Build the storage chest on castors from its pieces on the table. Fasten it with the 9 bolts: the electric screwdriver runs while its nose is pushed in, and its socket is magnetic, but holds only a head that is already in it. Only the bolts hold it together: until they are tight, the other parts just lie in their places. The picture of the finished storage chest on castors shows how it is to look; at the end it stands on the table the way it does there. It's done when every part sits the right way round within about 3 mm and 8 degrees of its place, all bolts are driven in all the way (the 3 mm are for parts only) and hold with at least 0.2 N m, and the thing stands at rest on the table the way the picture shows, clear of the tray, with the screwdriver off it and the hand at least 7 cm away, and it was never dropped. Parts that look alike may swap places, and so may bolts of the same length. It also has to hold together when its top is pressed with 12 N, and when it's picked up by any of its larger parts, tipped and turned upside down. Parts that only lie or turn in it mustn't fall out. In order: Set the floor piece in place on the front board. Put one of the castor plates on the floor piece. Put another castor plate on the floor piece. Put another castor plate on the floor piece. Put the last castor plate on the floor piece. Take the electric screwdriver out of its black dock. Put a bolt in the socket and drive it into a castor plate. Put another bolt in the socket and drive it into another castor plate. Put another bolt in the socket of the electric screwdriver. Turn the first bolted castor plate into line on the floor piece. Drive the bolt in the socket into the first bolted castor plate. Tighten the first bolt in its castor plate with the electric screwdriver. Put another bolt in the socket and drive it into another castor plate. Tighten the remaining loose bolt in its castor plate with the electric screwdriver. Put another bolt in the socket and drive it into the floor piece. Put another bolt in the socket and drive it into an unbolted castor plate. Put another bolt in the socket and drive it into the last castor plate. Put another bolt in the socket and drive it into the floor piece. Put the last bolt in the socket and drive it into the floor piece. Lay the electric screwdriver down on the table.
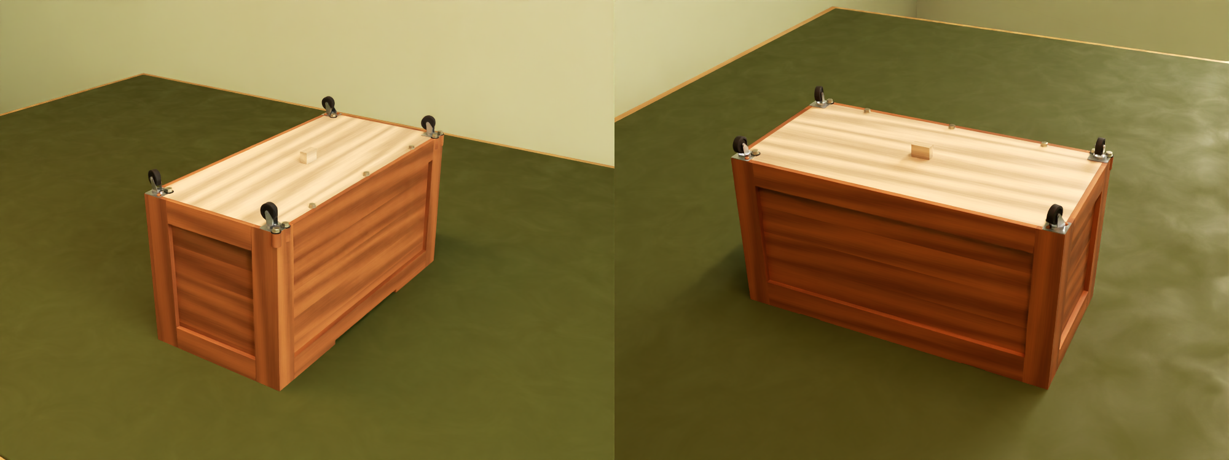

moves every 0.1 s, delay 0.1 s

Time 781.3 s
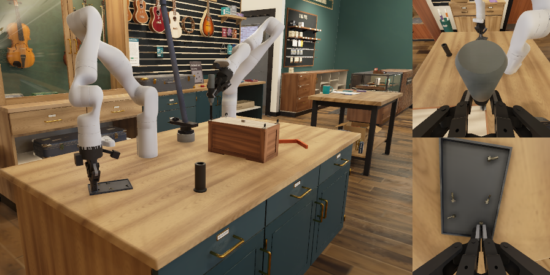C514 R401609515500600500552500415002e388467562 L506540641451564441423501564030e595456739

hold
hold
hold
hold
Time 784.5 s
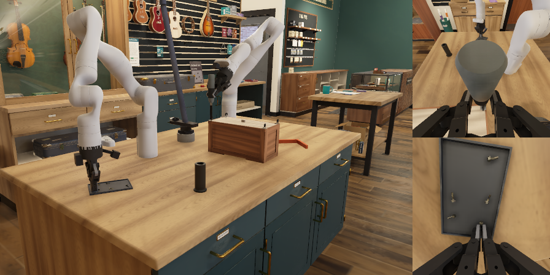C514 R401609515500600500552500415002e388467562 L506540641451564441423501564030e595456739

hold
hold
hold
hold
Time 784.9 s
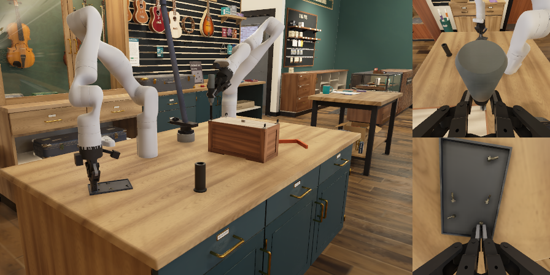C514 R401609515500600500552500415002e388467562 L506540641451564441423501564030e595456739

hold
L501500501
L501501501
hold
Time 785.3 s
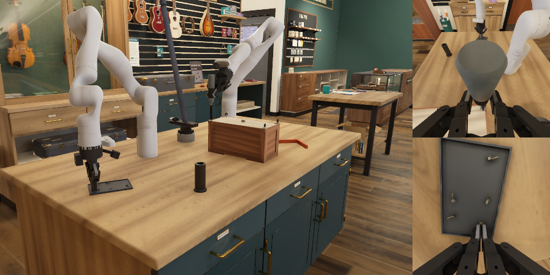C514 R401609515500600500552500415002e388467562 L506540641451564441423501564030e595456739

L500501501
hold
hold
hold
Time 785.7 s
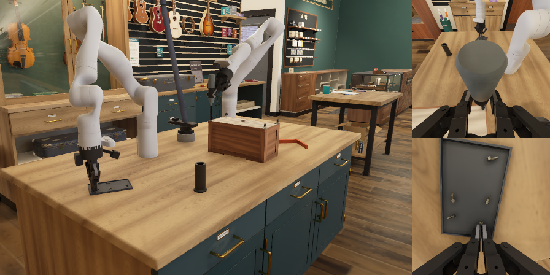C514 R401609515500600500552500415002e388467562 L506540641451564441423501564030e595456739

hold
hold
hold
hold
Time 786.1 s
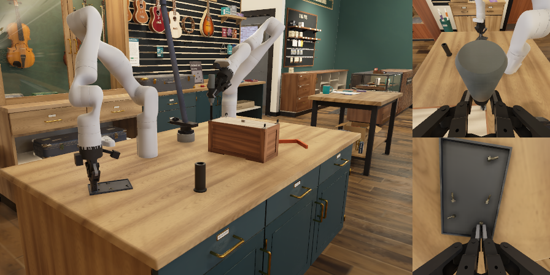C514 R401609515500600500552500415002e388467562 L506540641451564441423501564030e595456739

hold
hold
hold
hold
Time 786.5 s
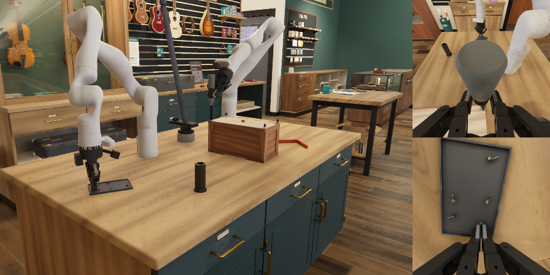C514 R401609515500600500552500415002e388467562 L506540641451564441423501564030e595456739

hold
hold
hold
hold
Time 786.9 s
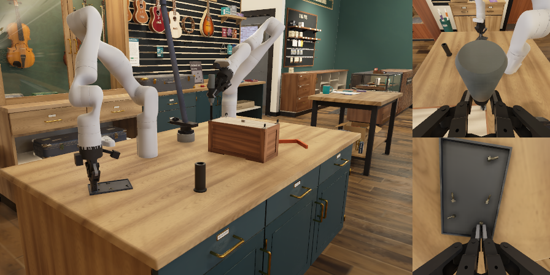C514 R401609515500600500552500415002e388467562 L506540641451564441423501564030e595456739

hold
hold
hold
hold
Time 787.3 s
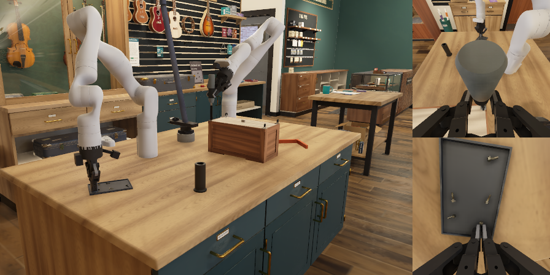C514 R401609515500600500552500415002e388467562 L506540641451564441423501564030e595456739

hold
hold
hold
hold
